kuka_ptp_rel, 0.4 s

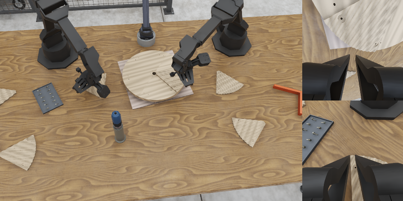R joints 37 20 111 -10 89 -12, 289 -343 799, -39 -51 -76, -80 61 0, 9. L joints 48 35 66 1 104 -35, 341 147 854, -30 30 -90, -95 -16 26, 10. Camera 1031 -111 1744, -54 8 -84, 11 99 2

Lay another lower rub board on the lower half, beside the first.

L: PTP_REL {A1 -15.57, A2 -0.99, A3 0.29, A4 13.35, A5 -11.93, A6 -10.94}
